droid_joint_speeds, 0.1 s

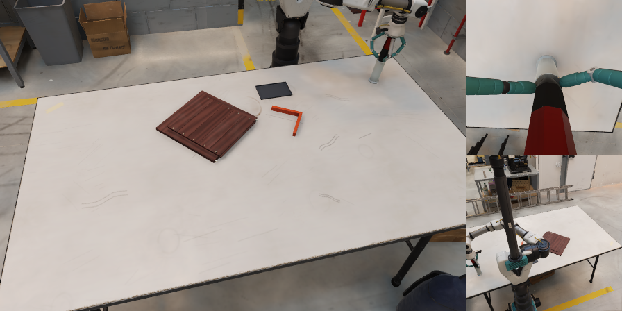R joints 101 -22 -105 71 -77 75 118, 355 315 860, 0 0 -100, -88 48 0, 31, tips 0 -18 168, 25 15 175, -17 9 168. Torso joints 311. Base. Camera 1505 -677 1783, -63 17 -76, 24 97 1

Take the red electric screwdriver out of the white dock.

[0.01, 0.00, 0.00, 0.01, 0.00, 0.00, 0.01, 0.81, 0.000, -0.024, -0.010, -0.031, -0.017, -0.036, -0.023, 0.012, -0.010, -0.001, 0.000, 0.000, 0.00]
